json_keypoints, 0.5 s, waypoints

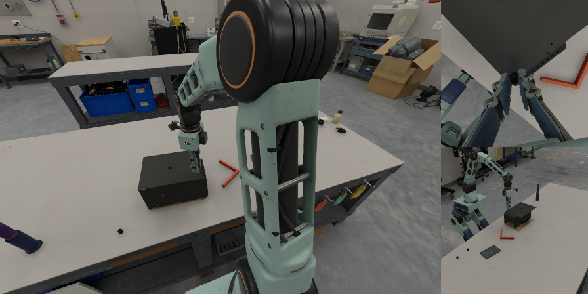R 465 52 203, -1 0 -100, 86 -51 -1, 14. Base. Camera 0 108 691, 72 -25 -65, -32 -95 0
{"arm": {"points": [465.6, 52.0, 322.7, 449.8, 60.6, 202.8, 479.3, 43.0, 202.5]}, "base": [0.0, 0.0, 0.000]}

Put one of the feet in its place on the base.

{"arm": {"points": [462.6, 49.2, 306.5, 452.9, 54.2, 186.6, 470.1, 43.9, 186.4]}, "base": [0.0, 0.1, 0.000]}
